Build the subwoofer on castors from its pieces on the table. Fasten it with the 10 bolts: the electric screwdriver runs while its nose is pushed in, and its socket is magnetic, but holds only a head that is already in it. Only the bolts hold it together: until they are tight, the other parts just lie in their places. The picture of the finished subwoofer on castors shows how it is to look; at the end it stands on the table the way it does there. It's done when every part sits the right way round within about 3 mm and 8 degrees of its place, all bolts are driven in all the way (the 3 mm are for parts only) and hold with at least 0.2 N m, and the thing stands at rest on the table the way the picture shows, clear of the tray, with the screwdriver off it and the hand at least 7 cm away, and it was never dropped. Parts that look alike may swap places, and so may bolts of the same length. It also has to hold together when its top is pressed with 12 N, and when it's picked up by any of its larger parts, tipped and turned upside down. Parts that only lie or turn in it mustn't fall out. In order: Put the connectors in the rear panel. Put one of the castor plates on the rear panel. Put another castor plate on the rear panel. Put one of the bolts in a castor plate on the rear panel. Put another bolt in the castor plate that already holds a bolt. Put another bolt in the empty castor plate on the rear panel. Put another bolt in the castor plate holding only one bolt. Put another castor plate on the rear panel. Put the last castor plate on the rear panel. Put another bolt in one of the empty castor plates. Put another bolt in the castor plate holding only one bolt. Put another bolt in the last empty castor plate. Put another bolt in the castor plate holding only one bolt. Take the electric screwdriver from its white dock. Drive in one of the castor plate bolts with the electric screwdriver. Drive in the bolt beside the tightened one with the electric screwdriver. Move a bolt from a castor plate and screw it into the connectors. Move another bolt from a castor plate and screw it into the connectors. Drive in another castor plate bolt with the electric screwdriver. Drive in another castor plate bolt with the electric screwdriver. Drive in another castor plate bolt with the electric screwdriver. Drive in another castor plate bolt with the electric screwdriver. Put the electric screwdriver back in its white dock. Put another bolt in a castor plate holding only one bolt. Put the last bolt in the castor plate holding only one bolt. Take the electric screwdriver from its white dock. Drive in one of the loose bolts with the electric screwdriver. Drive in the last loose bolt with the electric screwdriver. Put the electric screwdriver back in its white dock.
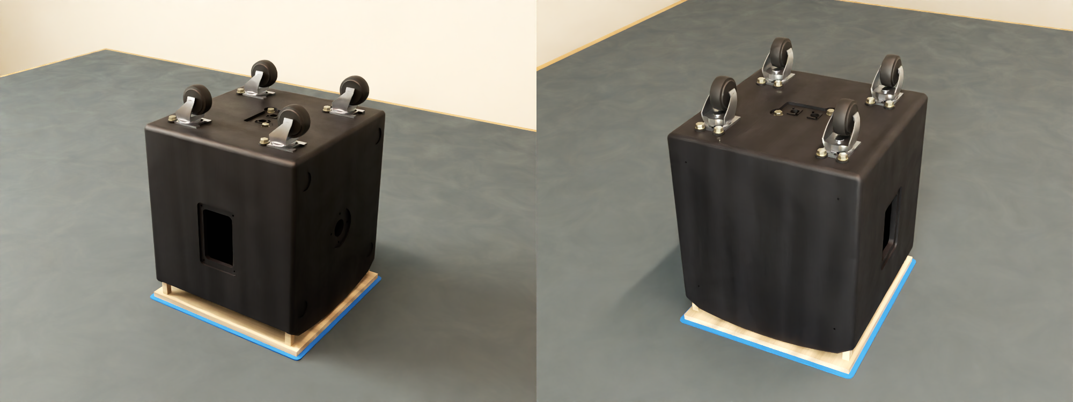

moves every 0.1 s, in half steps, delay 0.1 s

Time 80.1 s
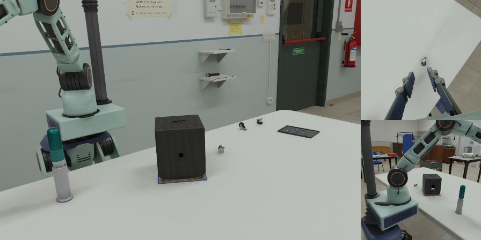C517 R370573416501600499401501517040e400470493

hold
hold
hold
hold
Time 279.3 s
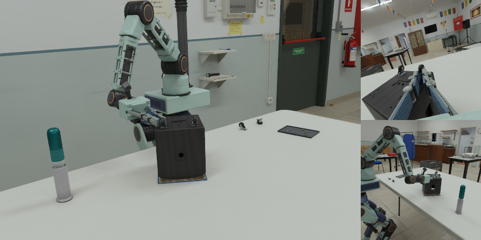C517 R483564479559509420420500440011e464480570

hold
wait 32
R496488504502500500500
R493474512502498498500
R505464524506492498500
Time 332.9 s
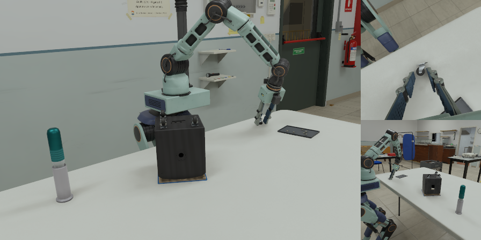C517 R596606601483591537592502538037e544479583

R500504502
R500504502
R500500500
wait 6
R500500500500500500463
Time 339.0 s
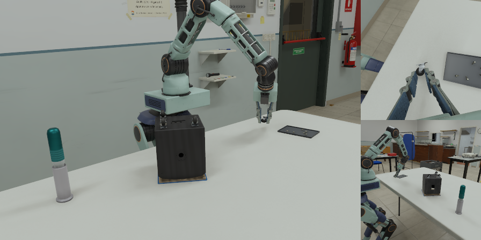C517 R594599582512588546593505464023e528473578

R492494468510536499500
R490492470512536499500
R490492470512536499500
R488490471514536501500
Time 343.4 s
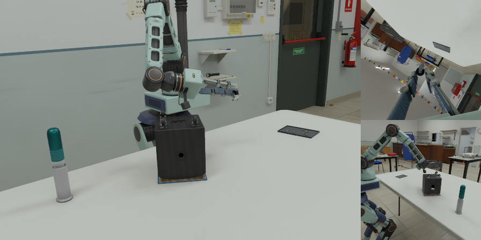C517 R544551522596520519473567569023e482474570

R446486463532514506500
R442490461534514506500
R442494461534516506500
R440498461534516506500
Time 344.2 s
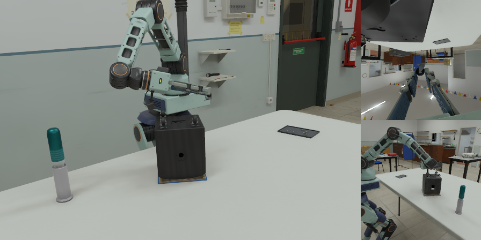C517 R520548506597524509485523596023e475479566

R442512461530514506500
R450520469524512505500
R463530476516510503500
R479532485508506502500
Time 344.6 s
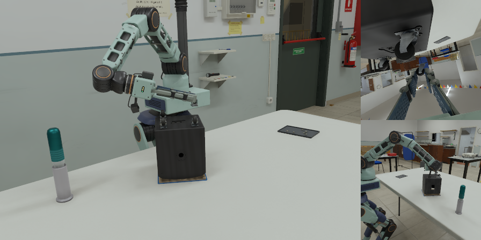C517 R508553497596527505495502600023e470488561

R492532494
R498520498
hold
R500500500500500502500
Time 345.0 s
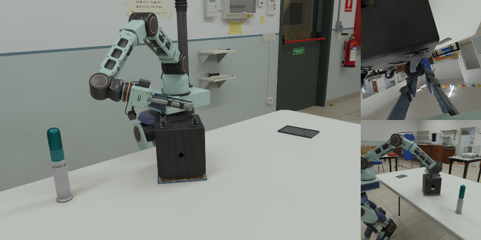C517 R507557496596527504496501600023e469491560

hold
hold
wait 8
R500502502
R500504502
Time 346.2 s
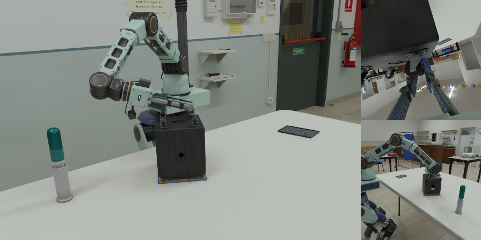C517 R507557497596528504496501600023e469491560

R500506502
R498508502
R498508502
R498508500
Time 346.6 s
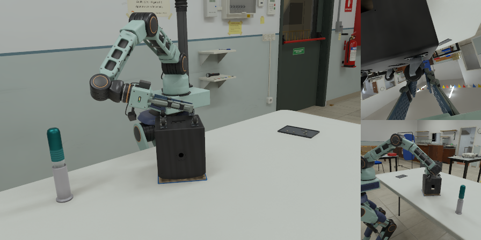C517 R506559497596528504496501600023e469491560

R500508500
R500506500
R500504500
R500504500
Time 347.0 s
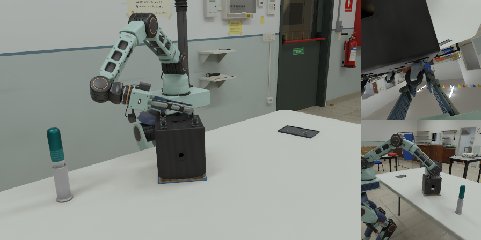C517 R506560497596527504496501600023e468492559

R500504500
R500504500500500500500
R500506500
R500506498
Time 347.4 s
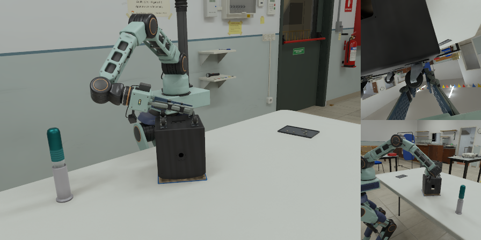C517 R506560497596527504495501600023e468492559

R500508498
R500500500
hold
hold
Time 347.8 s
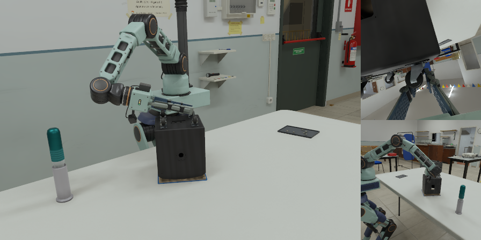C517 R507560497596527504495500600023e468492559

hold
hold
hold
hold
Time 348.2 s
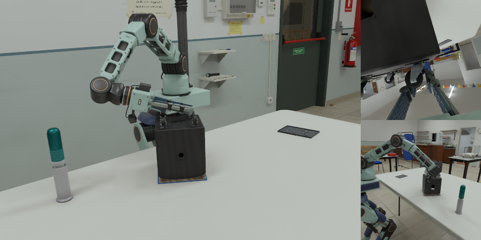C517 R507560497596527504496500600023e468492559

R500500498500500500515
R498500498500500500511
hold
hold
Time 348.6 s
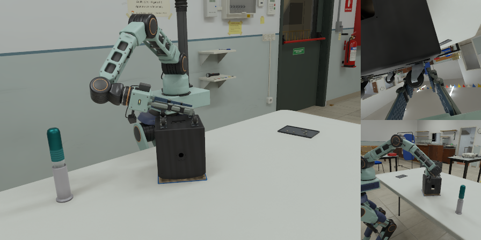C517 R506560497596527504495501600034e468492559

hold
hold
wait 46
R490494499
R478484499
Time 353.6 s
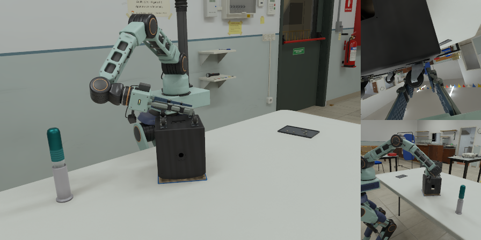C517 R506560497596527504495501600034e468492559

R472470499
R474458499
R484456499
R494460498
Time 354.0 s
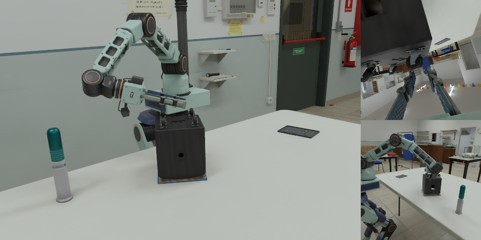C517 R501553497596527504496500600034e466491561

R500476500
hold
hold
hold
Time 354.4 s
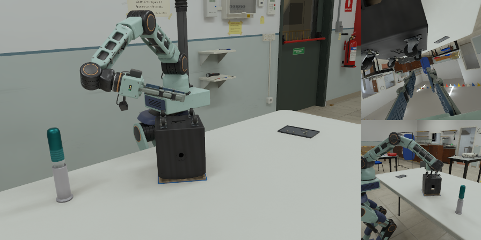C517 R500549497596527504496500600034e466489562

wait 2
B500502500
B499507500
B497513500
R502498502 B496519500
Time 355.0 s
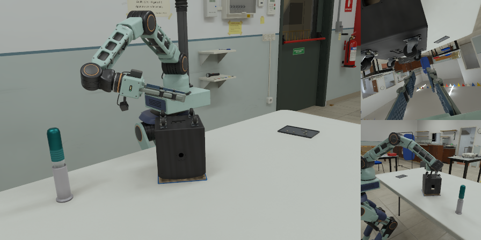C517 R502549498596527504495500600034e468489564

B495525500
B494529501
B493532501
B493534500
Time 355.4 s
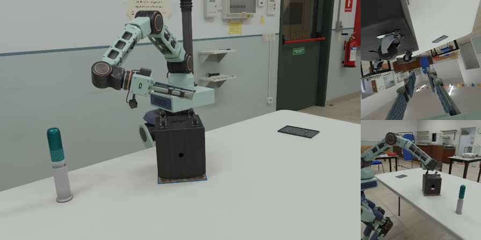C517 R508549505596527504495500600034e474489570

B493534500
B493533500
B494531500
B495526500
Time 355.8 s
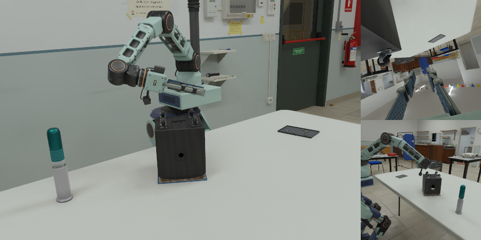C517 R520549518596527504495501600034e487489584

B496522501
B496517501
B497510500
B499504500
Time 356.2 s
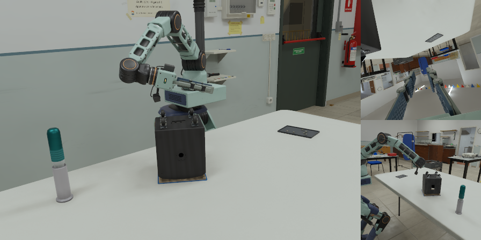C517 R527549525596527504495501600034e493489590

hold
hold
hold
hold
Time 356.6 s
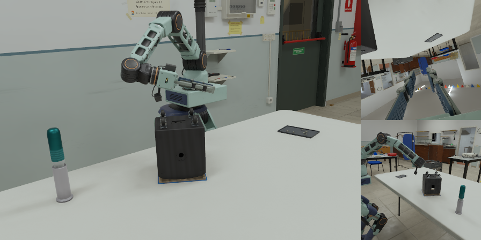C517 R527549525596527504495500600034e493489590

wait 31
R500500500500500500478
R510504501496498502500
R524510501492494502500
R540516502486490505500
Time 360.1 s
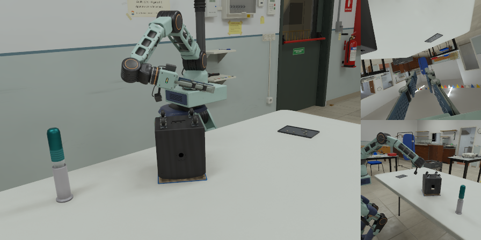C517 R528550525596528505494502600012e494489590

R552522501478486509500
R560526503475482511500
R566530505473480511500
R566528507471480512500
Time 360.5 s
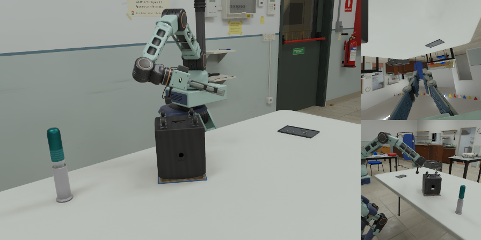C517 R538554525594534510484515597012e499487589

R563526509470478510500
R561528509470476510500
R561530511472476509500
R557526513472478509500
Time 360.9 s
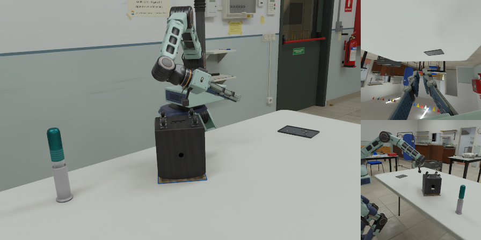C517 R554562527588545518464537586012e509485588

R555524511472478507500
R553522509472476507500
R553524513472474507500
R553522515472474505500
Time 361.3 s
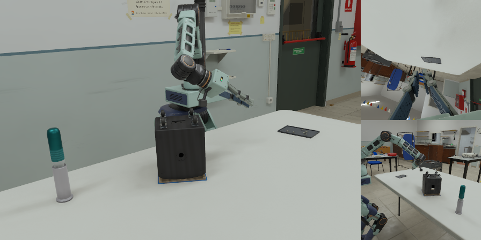C517 R566567530581554522448551569012e516483589

R551524517472474505500
R549524516472474505500
R547522516474474505500
R545520518474472505500
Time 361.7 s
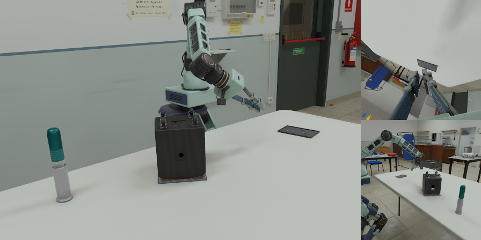C517 R576572534574562526434560545012e522482590

R543518520474472503500
R541518520474472503500
R539518518474472503500
R539516518476472501500
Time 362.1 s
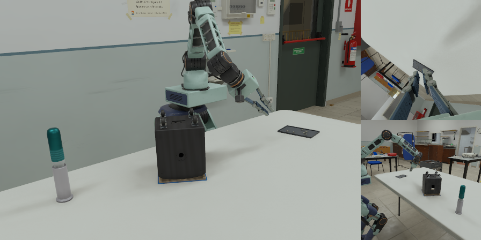C517 R584576537568568529426564521012e527480591

R537516520476472501500
R537514520476472503500
R539512522476470501500
R541514520476470501500
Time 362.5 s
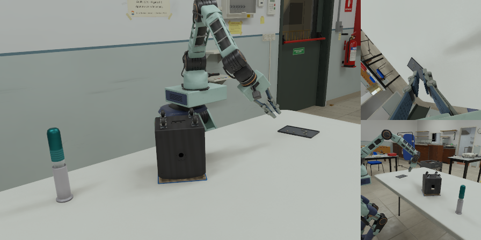C517 R594580542559575529424564488012e533478593

R539514520478472501500
R539514524478470501500
R535512524478468501500
R533510522476470499500
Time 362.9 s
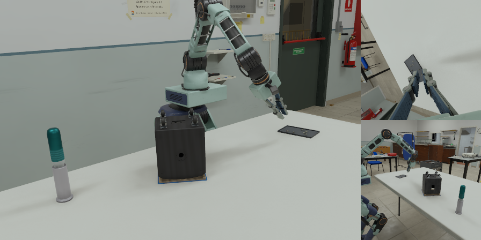C517 R602583546553579529429561464012e537478595

R533510522476470499500
R531510524478468501500
R531510522480468501500
R533510522480470499500
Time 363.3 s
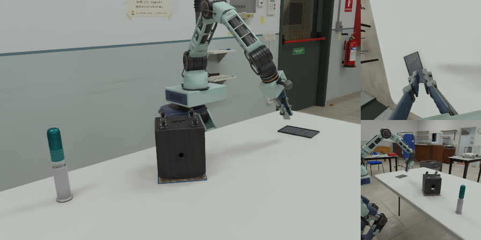C517 R609585551547584527441552439012e541476598

R533508522480470499500
R533508524480468499500
R533508524480468499500
R533510526480468499500
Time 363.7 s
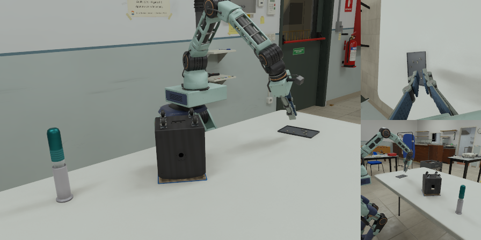C517 R617587557540588524461540417012e546475601

R531508526480468499500
R531508526480468497500
R533506526480468497500
R533506526480468499500
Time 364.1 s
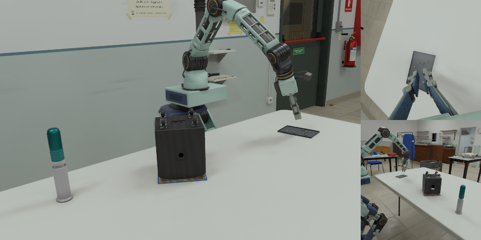C517 R624589562537591519484527405012e549473603

R533506526480466499500
R533506526482466499500
R531508526482468497500
R529516527482470497500
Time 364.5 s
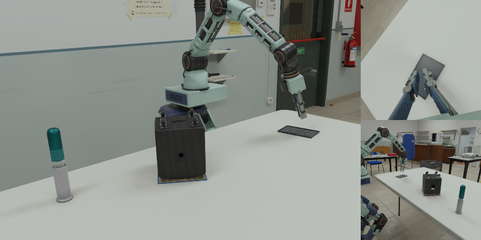C517 R631590567533593516506514401012e552473605

R529524527484472499500
R523530519490480499500
R512534509494490498500
R502526504498496500500
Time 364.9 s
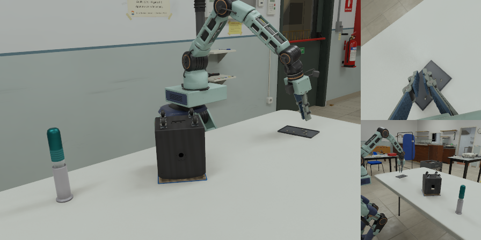C517 R637596573532594511526503404012e557475606

hold
hold
hold
hold
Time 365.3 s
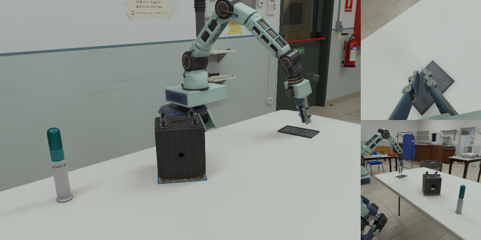C517 R637598573532594511527502404012e557476605

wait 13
R498504498
R496508496500502500500
R496510496
R496508498
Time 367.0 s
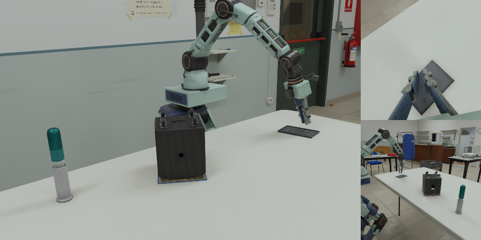C517 R637599573532594511527502404012e557476605

R496508498
R498510498500502500500
R498510498
R496508498
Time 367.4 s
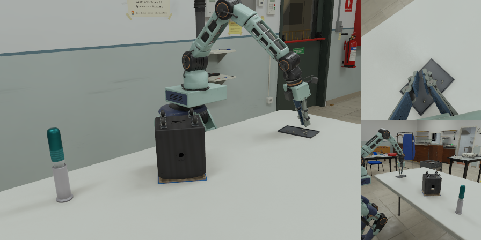C517 R636602572532594511526502403012e557477604

R496508498498502500500
R498510498
R500510500
R498510500
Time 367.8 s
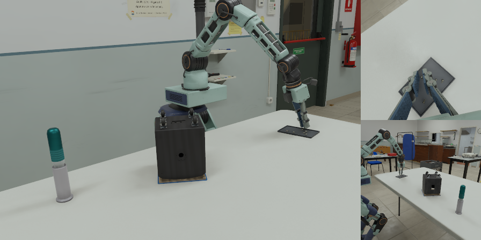C517 R635603572532594510525502403012e557477604

R498508500
hold
R500504500
R500504502
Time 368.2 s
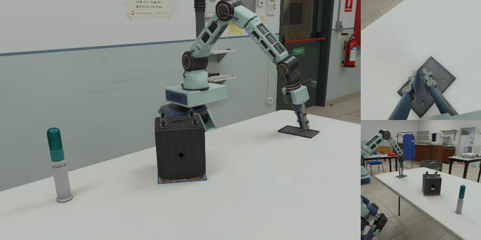C517 R635605572532594510525502403012e558478603

R500504502
R500504500
R500504500
R500504500
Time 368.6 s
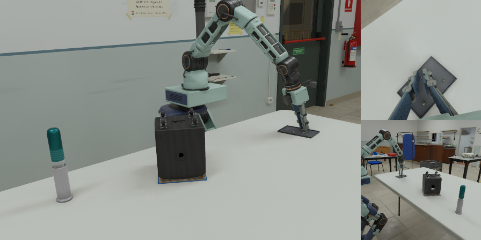C517 R635606572532594510525502403012e558479603

R500500500
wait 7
R500500500500500500494
R500502500500500500494
R498502500500500500494
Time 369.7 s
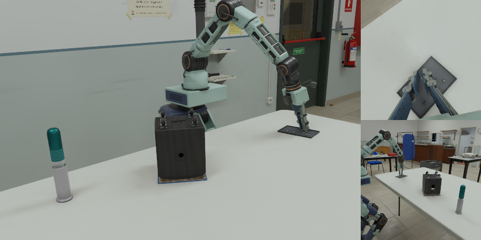C517 R635606572532594510525502403012e558479603

hold
hold
R500502500
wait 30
R498494498
R496480498500502500500
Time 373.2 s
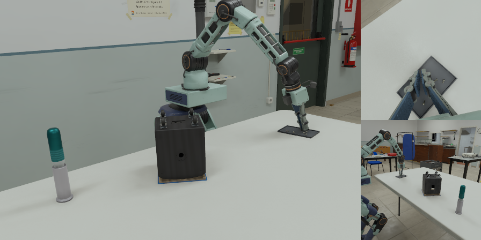C517 R635606572532594510525502403006e558478603

R482466491496508500500
R461460480492514500500
R442462471488520503500
R430468466486526503500
